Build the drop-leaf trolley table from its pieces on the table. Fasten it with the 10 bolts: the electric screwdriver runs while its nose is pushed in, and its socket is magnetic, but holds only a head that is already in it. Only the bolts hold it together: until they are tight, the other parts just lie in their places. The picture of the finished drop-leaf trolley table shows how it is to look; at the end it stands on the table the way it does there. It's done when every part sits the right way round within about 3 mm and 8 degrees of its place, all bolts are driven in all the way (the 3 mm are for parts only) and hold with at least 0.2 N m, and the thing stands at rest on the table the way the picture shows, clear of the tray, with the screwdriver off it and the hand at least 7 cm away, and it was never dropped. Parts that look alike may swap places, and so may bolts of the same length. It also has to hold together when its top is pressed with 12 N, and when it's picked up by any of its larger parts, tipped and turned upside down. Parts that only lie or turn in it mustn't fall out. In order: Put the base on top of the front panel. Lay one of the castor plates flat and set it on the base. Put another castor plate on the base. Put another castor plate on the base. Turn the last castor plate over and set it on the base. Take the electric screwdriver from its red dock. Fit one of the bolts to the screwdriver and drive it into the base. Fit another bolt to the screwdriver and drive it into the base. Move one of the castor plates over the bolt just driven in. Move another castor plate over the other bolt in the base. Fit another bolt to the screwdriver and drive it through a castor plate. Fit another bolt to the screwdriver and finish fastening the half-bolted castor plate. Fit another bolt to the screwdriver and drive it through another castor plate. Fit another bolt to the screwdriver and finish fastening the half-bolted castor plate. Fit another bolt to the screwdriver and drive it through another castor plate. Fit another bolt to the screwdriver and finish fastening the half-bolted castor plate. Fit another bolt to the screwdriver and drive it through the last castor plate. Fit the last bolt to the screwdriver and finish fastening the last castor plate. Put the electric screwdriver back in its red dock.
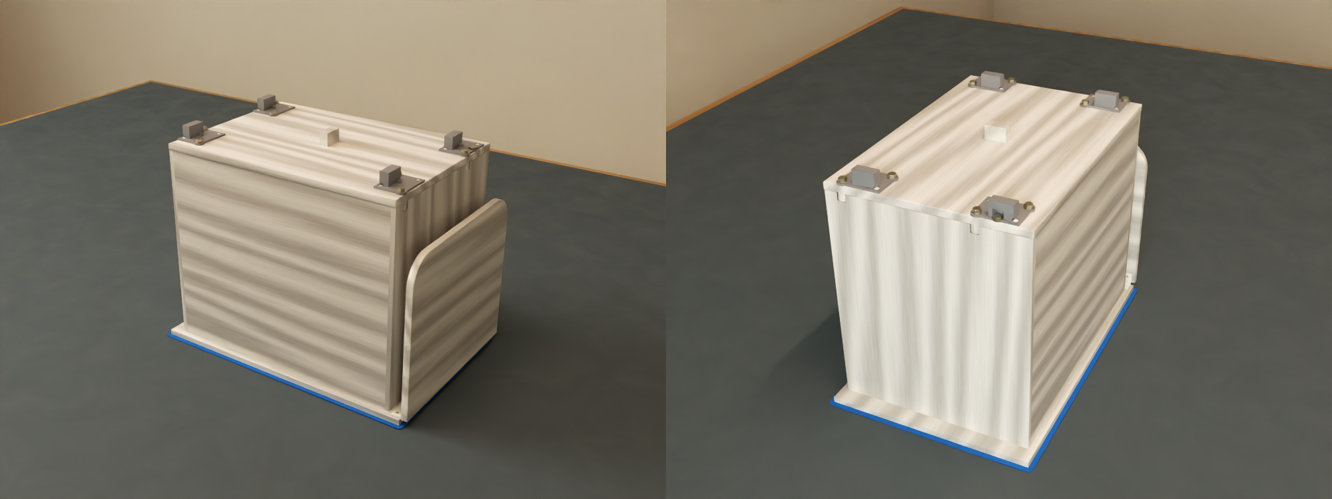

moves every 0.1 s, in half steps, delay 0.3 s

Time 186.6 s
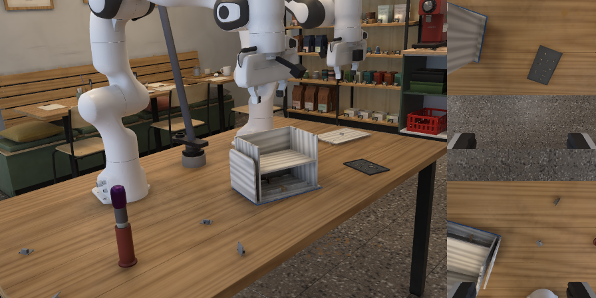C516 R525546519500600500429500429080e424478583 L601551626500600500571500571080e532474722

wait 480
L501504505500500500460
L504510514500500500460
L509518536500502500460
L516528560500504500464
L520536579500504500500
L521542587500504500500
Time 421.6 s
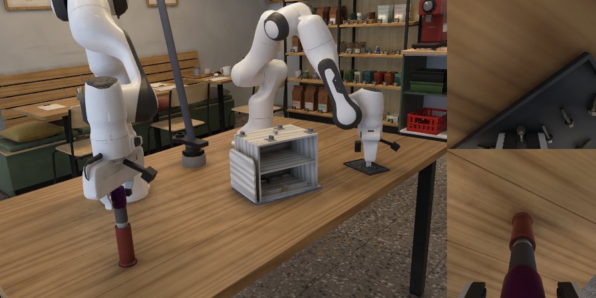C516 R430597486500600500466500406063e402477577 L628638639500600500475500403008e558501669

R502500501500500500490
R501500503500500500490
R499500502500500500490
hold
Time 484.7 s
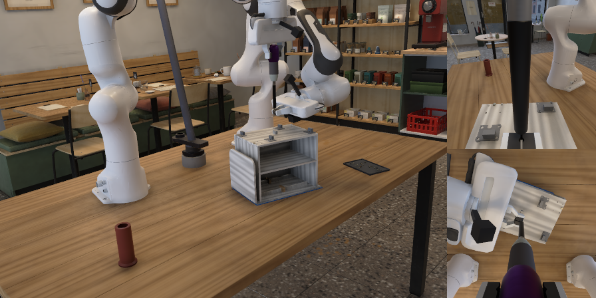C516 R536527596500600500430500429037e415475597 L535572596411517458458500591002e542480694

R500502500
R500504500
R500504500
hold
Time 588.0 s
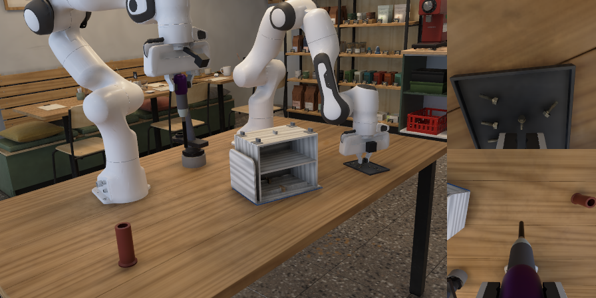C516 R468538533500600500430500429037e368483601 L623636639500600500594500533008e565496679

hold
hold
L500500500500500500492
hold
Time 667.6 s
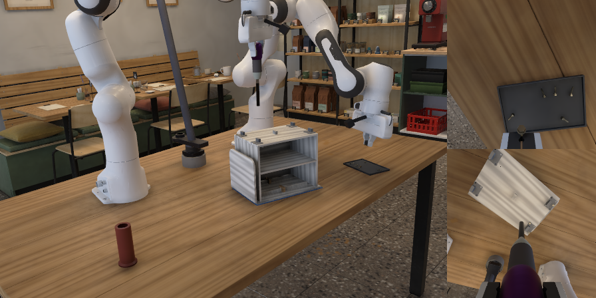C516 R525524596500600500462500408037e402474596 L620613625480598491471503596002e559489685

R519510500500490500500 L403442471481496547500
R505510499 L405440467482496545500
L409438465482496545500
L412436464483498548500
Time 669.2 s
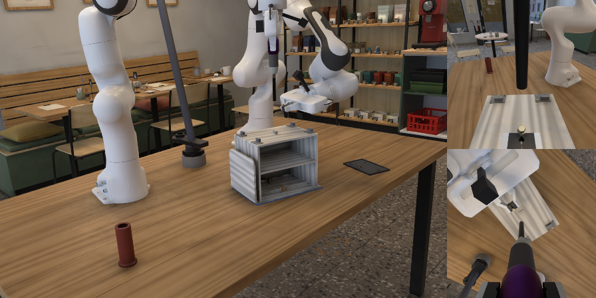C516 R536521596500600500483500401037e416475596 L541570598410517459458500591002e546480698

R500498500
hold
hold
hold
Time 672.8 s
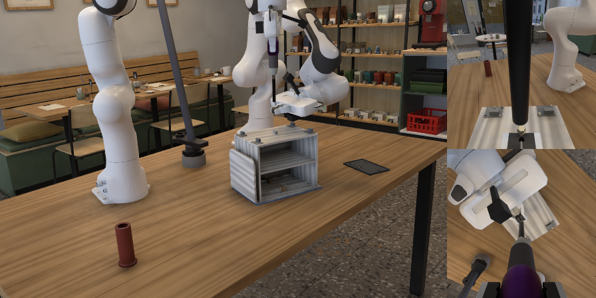C516 R535523596500600500483500401037e415475596 L534571596411517458458500591002e545480697

R500506500
R500502500
R500502500
R501502498
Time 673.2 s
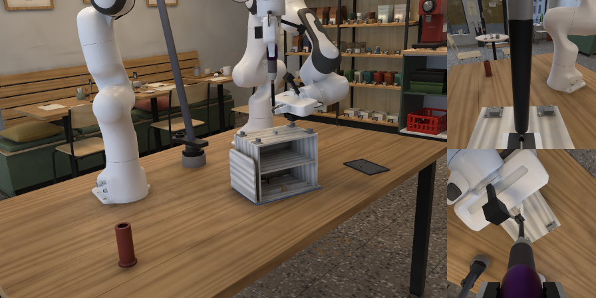C516 R535526596500600500483500401037e414475596 L534571596411517458458500591002e545480697

hold
hold
hold
hold
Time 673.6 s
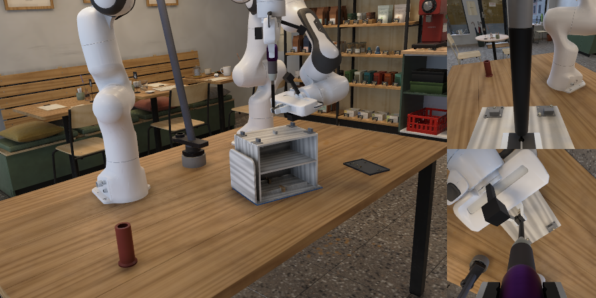C516 R535527596500600500483500401037e414475596 L534571596411517458458500591002e545480697

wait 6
L498500499499500502515
L498500499499500502508
R500500500 L500500500
hold
hold
hold
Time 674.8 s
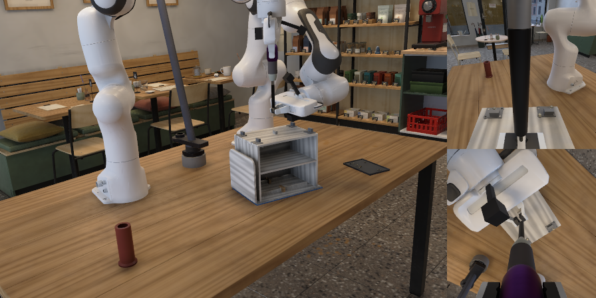C516 R535527595500600500483500401037e414475596 L534571595411516458458500591010e545480696

L502500501
L510500506
L525502513
R506496501 L545502522
R517494499 L561502531
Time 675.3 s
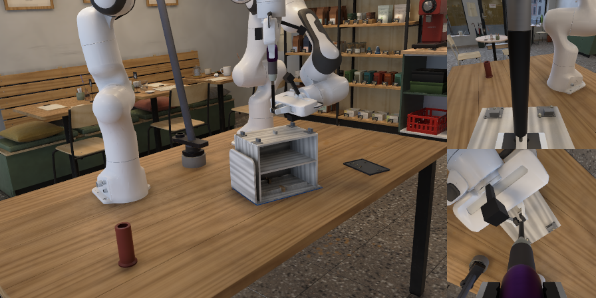C516 R535527595500600500483500401037e414475596 L534571595411516458458500591010e545480697

R540502498 L575500538
R564510498 L585502541
R584520499500500500500 L589500541
R596520499 L589500541502502501500
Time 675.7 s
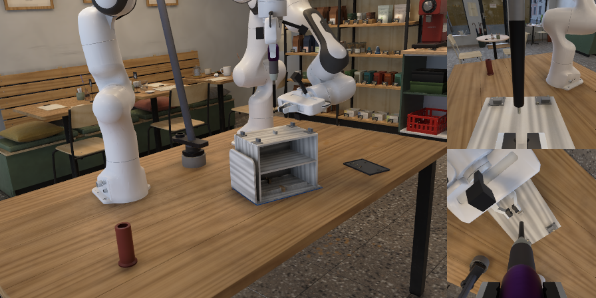C516 R536527595500600500483500401037e416475596 L543571600411516458457500590010e547480698

R597526497 L589500541
R588534496 L587502542
R565548496 L578500537
R539556500 L567500532
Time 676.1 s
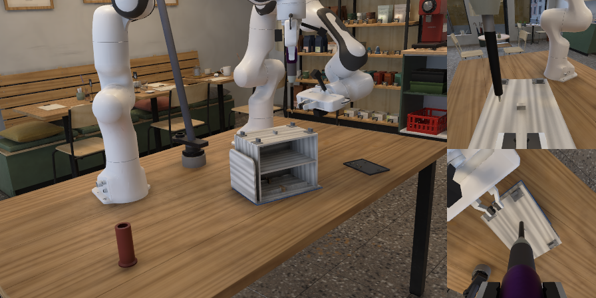C516 R553530595500600500483500401037e432479596 L561571608411516458457500590010e553481698

R519546500 L547498523e515508490
R505530499 L530498513
L511498502
R499502502
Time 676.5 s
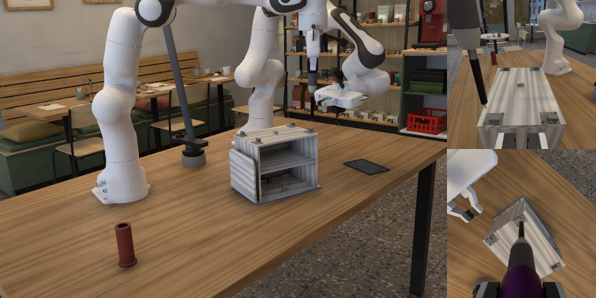C516 R567539594500600500483500401037e447486597 L578571616411516458458500591010e559483698

L500500500
hold
hold
hold
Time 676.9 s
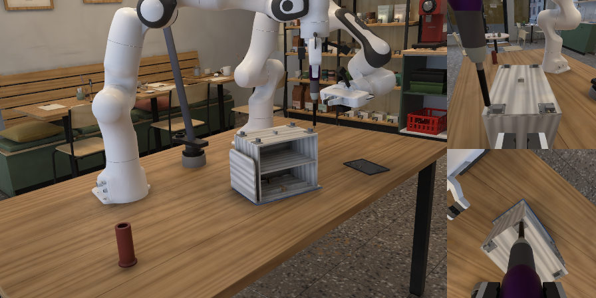C516 R568544594501600500483500401037e447486597 L582571618410516459458499591010e560484696

hold
hold
hold
hold
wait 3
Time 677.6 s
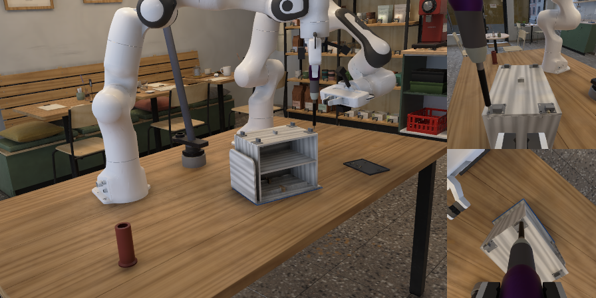C516 R568544594501600500483500401037e447486597 L582571618410516459458500591010e560484696

hold
hold
hold
hold
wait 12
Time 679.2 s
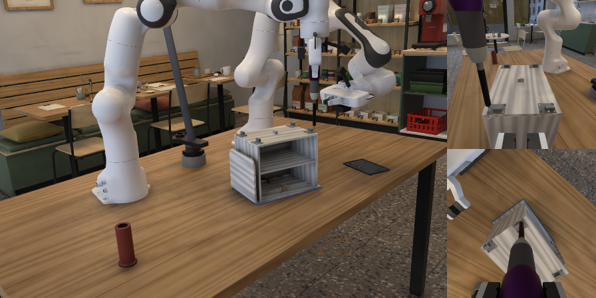C516 R568544594501600500483500401037e447486597 L582571618410516459458500591010e560484696

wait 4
R499502497
R500508496
R500510496
R500508500
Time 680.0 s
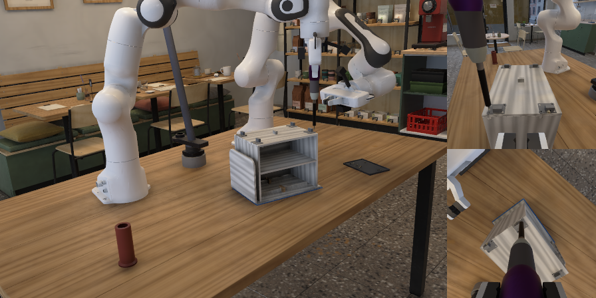C516 R568544594501600500483500401037e447486597 L582571618410516459458500591010e560484696

R500504500
R502502501
R502504501
R500504500
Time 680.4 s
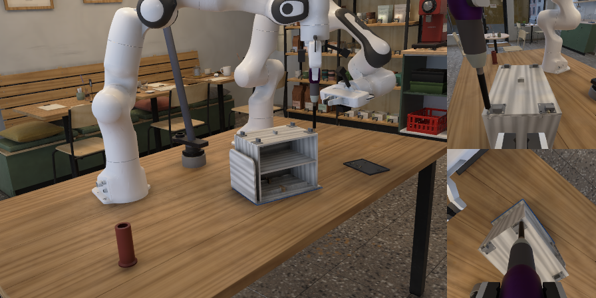C516 R568546594501600500483500401037e447486596 L582571618410516459458500591010e560484696

hold
R500498500
hold
hold
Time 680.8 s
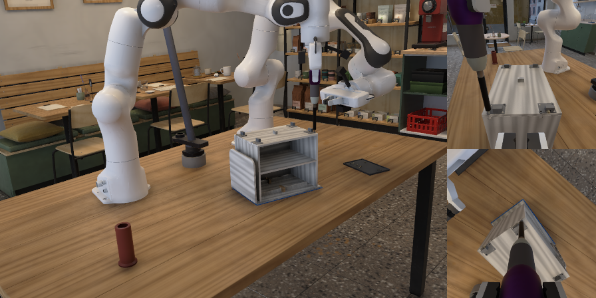C516 R568547594501600500483500401037e448487596 L582571618410516459458500591010e560484696

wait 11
L502500501
R500502500 L510498506
R500506500 L527494514498500499500
R500508500 L551488523496500495500
R501508498e500500507 L568490531493502489500
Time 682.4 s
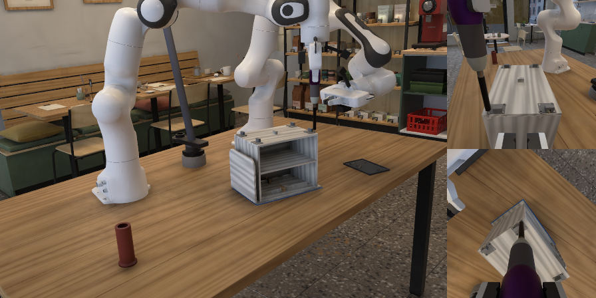C516 R568547594501600500483500401037e448487596 L582571618410516459458500591010e560484696

R501508498 L570504532480506474500
R500510500 L557524525466514459503
R500510500 L541538517458520445503
R500510500 L526546511455524439497
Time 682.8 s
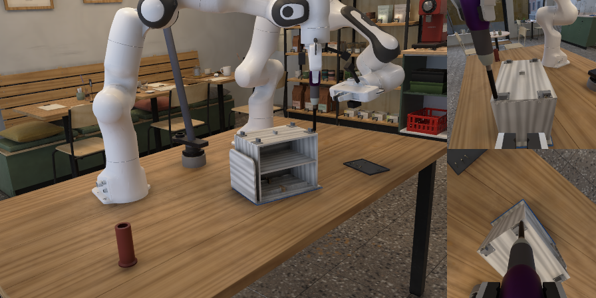C516 R568548594500600500483500401037e448487597 L593569623411520459459507591010e563485697

R500510500 L518550506453530438500
L514552504454536436500
R500510500 L514552504458540438500
L516552505460544437500
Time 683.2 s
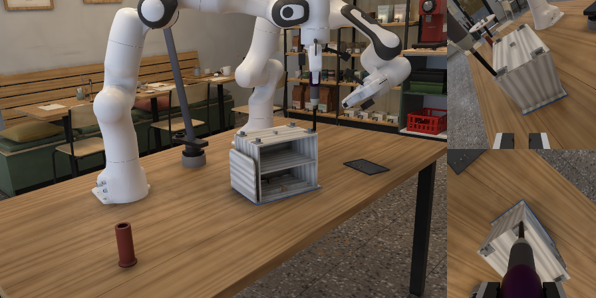C516 R568548594500600500483500401037e448487597 L602577627417541462484548586013e564485698

R498510499 L513554505464548439500
R498512499 L513550505466550440500
L515552506471554443500
L517552507474558445500
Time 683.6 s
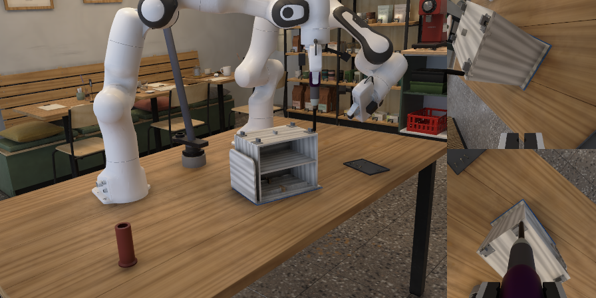C516 R568549594500600500483500401037e448487597 L605588628430564468535569564005e561484698

L515552506476562446500
R500512500 L515552506479566448500
L513552505486568450500
L516550505489570452500
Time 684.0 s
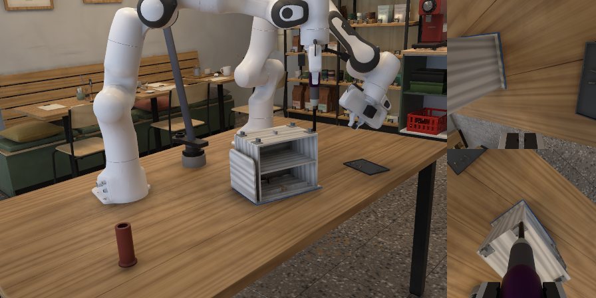C516 R568549594501600500483500401037e448487597 L609599630449583477579556524005e559483697

L516548505492570454500
R502512501 L516548505498572457500
L518554506503574460500
L518562506505570464500
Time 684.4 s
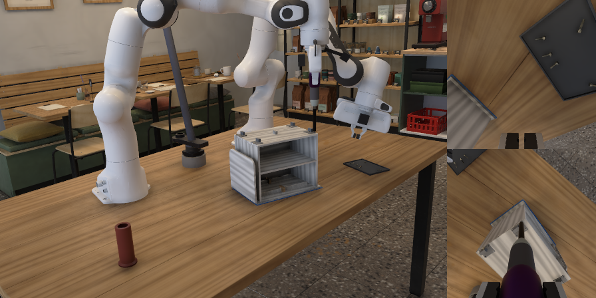C516 R568549594501600500483500401037e448487597 L613609631471595487593525473005e558484695

R501512498 L509572505507554472500
L502574504507536481500
L501560503503518490500e514530460
R500512500 L499538502
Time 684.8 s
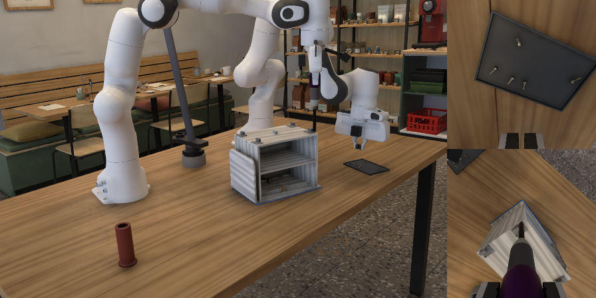C516 R568549594500600500483500401037e448487597 L617621632494600497571502430005e559487690

L500518500
R500512500
hold
R500512500
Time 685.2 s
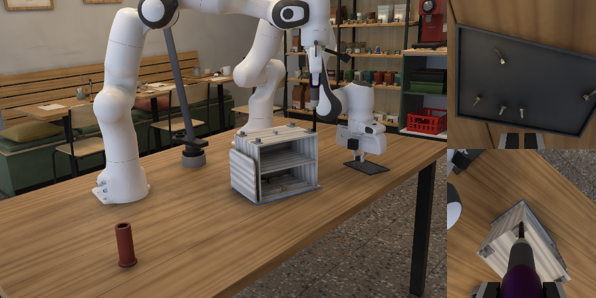C516 R568550594500600500483500401037e448487597 L617632633500600500562500422005e563493682

hold
hold
hold
hold
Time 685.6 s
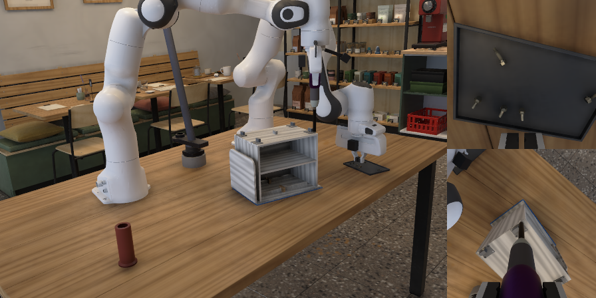C516 R568550594500600500483500401037e448487597 L617632633500600500562500422005e563493681

hold
hold
hold
hold
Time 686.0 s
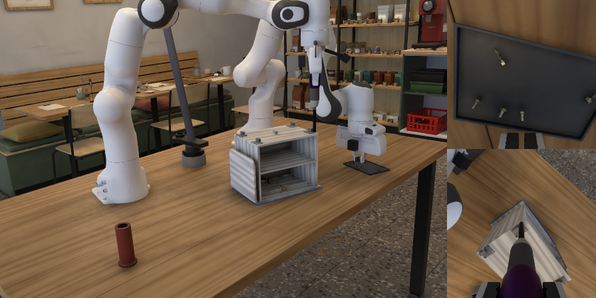C516 R568550594500600500483500401037e448487597 L617632633500600500562500422005e563493681

hold
hold
hold
hold
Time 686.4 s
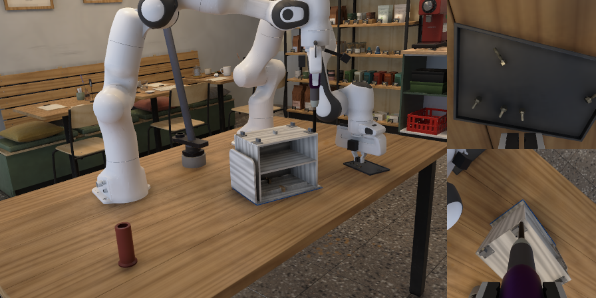C516 R568550594500600500483500401037e448487597 L617632633500600500562500422005e563493681

R500512500
R501510498
hold
hold
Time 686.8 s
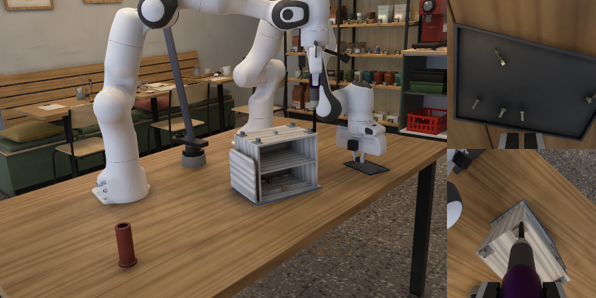C516 R568550594500600500484500401037e448487597 L617632633500600500562500422005e563493681

hold
R500510500
hold
hold
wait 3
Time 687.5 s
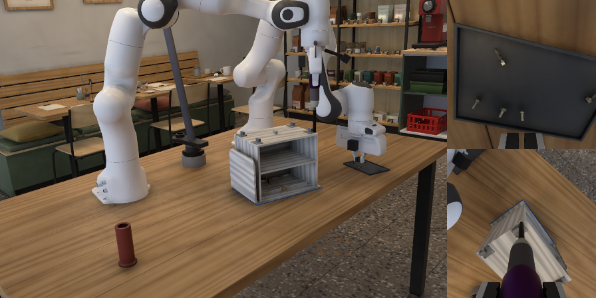C516 R568550594500600500483500401037e448487597 L617632633500600500562500422005e563493681

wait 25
R500506500 L498502499497500505500
R500500500 L499504497490500513500
R500494500 L498508499483500520500
R500490500 L498512499479500527500
R500480500 L498514499479500527500
R501466498 L499516497481498524500
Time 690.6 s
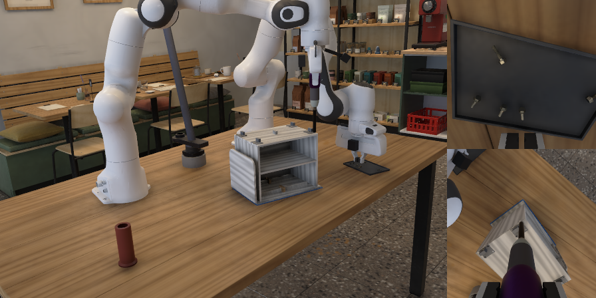C516 R568549594500600500483500401037e448487597 L617633633496600497562500422005e565493683

R501464498 L499516497486498515500
R500476500 L500514500
R500484500 L503508502
L507504504
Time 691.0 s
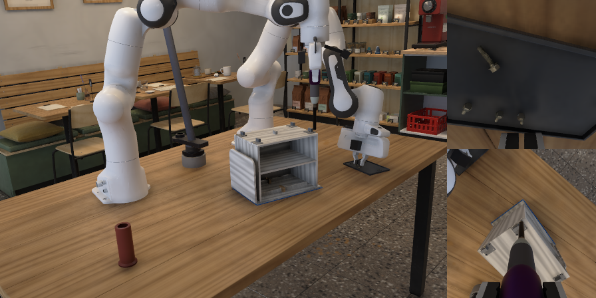C516 R568546594501600500483500401037e447486597 L616635632479596483563500422005e575496688

L508504507506500494500
L504504505513500487500
L500504500518500478500
L498504499520500474500
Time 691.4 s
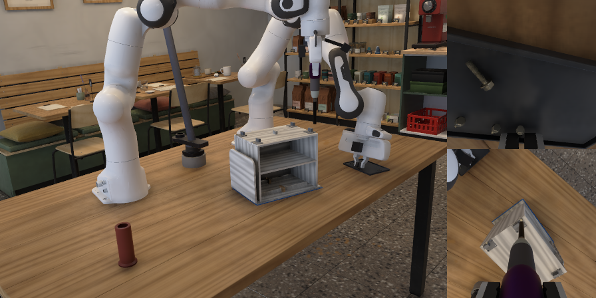C516 R568542594501600500483500401037e447486597 L617637632476595480563500422005e577498689

L498502499520502474500
L498502499518502478500
L498502499511500486500
L498502499507500492500
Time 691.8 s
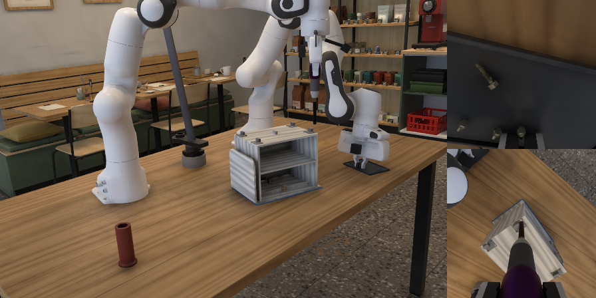C516 R568542594501600500483500401037e448487597 L618638633489599491563500422005e572497683

hold
R500498500
L502500501
L502500501500500500495
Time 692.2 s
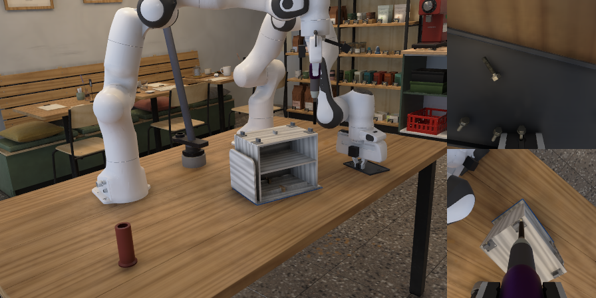C516 R568542593501600500483500401037e447486597 L618639633500600500563500422005e566497678

hold
hold
L498500499
hold
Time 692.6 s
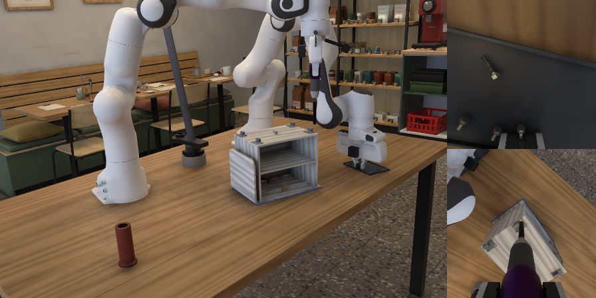C516 R568542593501600500483500401037e447486597 L618639633500600500563500422005e566497678

hold
hold
hold
hold
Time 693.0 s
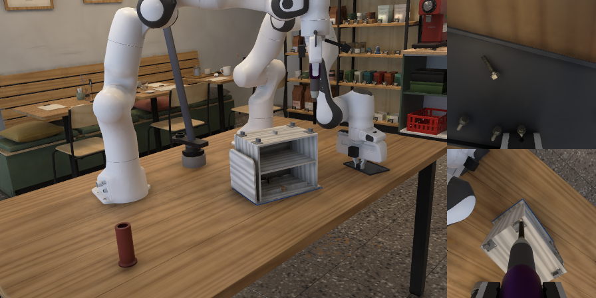C516 R568542594501600500483500401037e447486597 L618639633500600500563500422001e566497678

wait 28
R500494500 L500494500
R500482500 L501482503
R493468500500502500500 L499460502499498502500
R474454501500508500500 L496430500498494503500
R452446502500516500500 L486412496498482508500
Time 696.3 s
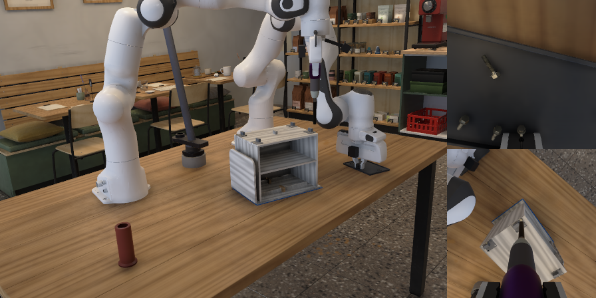C516 R568542594501600500483500401037e447486597 L617638633500600500563500422002e565497678

R429442502500524500500 L469410489494460518500
R415446503500528500500 L453422481493440531500
R406450505500528500500 L443436475495430539500
R410456507500526500500 L438446471500426544500
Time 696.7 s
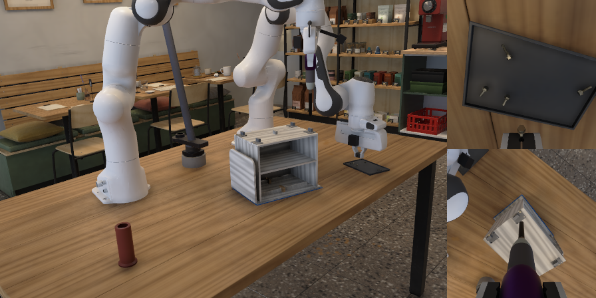C516 R563534594501600500477500403037e442483597 L616625633498600499567501426002e560489685

R426462507499522502500 L435450469503424546500
R448474506501516503500 L438450468508424549500
R472496504501508503500 L438452468512428551500
R487510502 L435452469518430552500
